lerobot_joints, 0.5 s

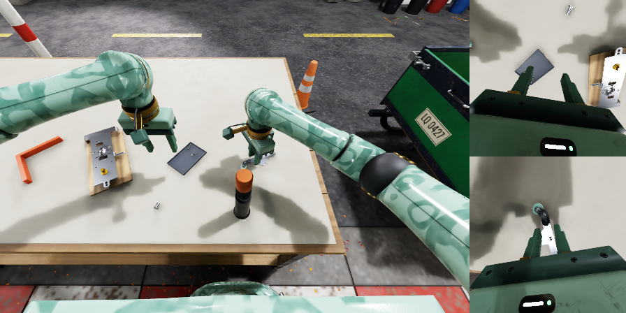R joints 65 15 -63 83 96 -123 -15, 521 -69 30, 0 0 -100, 91 42 0, 26. L joints 88 43 -82 106 118 -112 -83, 490 194 124, -1 0 -100, 2 100 0, 56. Torso joints 262. Base. Camera 171 -1 526, 58 -1 -81, -1 -100 0
{"right_j1.pos": 65.0, "right_j2.pos": 15.1, "right_j3.pos": -63.5, "right_j4.pos": 83.4, "right_j5.pos": 96.2, "right_j6.pos": -122.9, "right_j7.pos": -14.8, "right_grip.pos": 23, "left_j1.pos": 87.7, "left_j2.pos": 43.5, "left_j3.pos": -81.7, "left_j4.pos": 106.0, "left_j5.pos": 117.5, "left_j6.pos": -112.3, "left_j7.pos": -82.6, "left_grip.pos": 50, "t1.pos": 261.7, "forward.pos": 0.0, "left.pos": 0.0, "turn_left.pos": 0.0}

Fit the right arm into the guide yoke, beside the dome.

{"right_j1.pos": 63.8, "right_j2.pos": 15.0, "right_j3.pos": -63.4, "right_j4.pos": 82.7, "right_j5.pos": 94.1, "right_j6.pos": -121.4, "right_j7.pos": -16.4, "right_grip.pos": 23, "left_j1.pos": 87.7, "left_j2.pos": 43.5, "left_j3.pos": -81.7, "left_j4.pos": 106.0, "left_j5.pos": 117.5, "left_j6.pos": -112.3, "left_j7.pos": -82.6, "left_grip.pos": 50, "t1.pos": 261.7, "forward.pos": 0.0, "left.pos": 0.0, "turn_left.pos": 0.0}
